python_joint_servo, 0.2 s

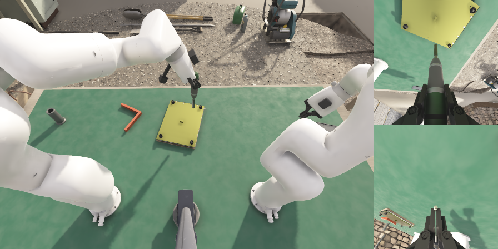R joints -54 19 12 115 16 69 -2, 411 -571 99, -6 48 -88, -77 -58 -27, 2. L joints 6 -5 31 118 28 49 122, 440 -40 294, 7 -45 -89, 99 17 0, 30. Camera -90 -1 795, 55 -1 -84, -2 -100 0
right.servo_j([-0.948, 0.331, 0.204, 2.014, 0.271, 1.208, -0.030])
right.gripper.move(0.002)
left.servo_j([0.105, -0.090, 0.546, 2.065, 0.490, 0.854, 2.125])
left.gripper.move(0.030)

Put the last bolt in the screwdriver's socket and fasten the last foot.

right.servo_j([-0.929, 0.318, 0.263, 2.049, 0.283, 1.225, -0.227])
right.gripper.move(0.000)
left.servo_j([0.098, -0.054, 0.547, 2.025, 0.455, 0.847, 2.152])
left.gripper.move(0.000)
